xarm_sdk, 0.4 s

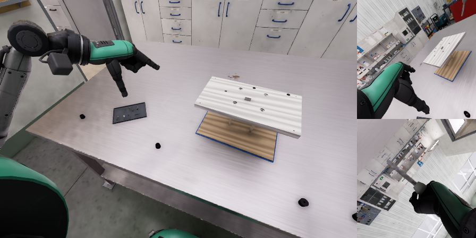R 517 -388 332, 72 -67 18, 66 74 12, 0, tips 35 63 103, 20 37 68, 5 36 69, -9 32 64, -21 30 62. L 448 275 254, 28 -19 -94, -78 53 -34, 71, tips 15 12 123, 15 -104 124, 6 -44 74, -10 -40 66, -21 -39 60. Base. Head 22 39. Camera 154 31 489, 60 29 -75, 36 -93 -6
right.set_servo_cartesian([517.4, -387.6, 331.8, 33.0, 77.7, -9.3])
right.set_gripper_position(0)
right.move_thumb(35.0, 63.4, 102.7)
right.move_index(19.9, 37.2, 67.8)
right.move_middle(5.5, 36.4, 68.6)
right.move_ring(-8.9, 32.2, 64.3)
right.move_little(-21.1, 30.4, 62.0)
left.set_servo_cartesian([448.0, 275.3, 253.6, -160.0, -0.1, -124.2])
left.set_gripper_position(631)
left.move_thumb(15.1, 12.3, 123.0)
left.move_index(15.3, -104.1, 124.3)
left.move_middle(6.1, -43.9, 74.5)
left.move_ring(-10.1, -39.9, 66.2)
left.move_little(-21.4, -38.8, 59.6)
base.move(0.0, 0.0, 0.0)
head.move(21.6, 39.1)

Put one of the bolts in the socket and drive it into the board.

right.set_servo_cartesian([557.5, -307.1, 346.7, 7.6, 84.4, -31.6])
right.move_thumb(34.4, 65.2, 101.6)
right.move_index(19.6, 45.1, 58.7)
right.move_middle(5.2, 42.4, 56.7)
right.move_ring(-9.4, 42.2, 51.4)
right.move_little(-21.6, 39.3, 48.0)
left.set_servo_cartesian([447.9, 275.5, 253.7, -160.0, -0.2, -124.2])
left.move_thumb(15.0, 12.0, 123.1)
left.move_index(15.8, -105.7, 124.1)
left.move_middle(6.1, -43.9, 74.4)
left.move_ring(-9.5, -40.2, 66.6)
left.move_little(-20.8, -38.9, 59.8)
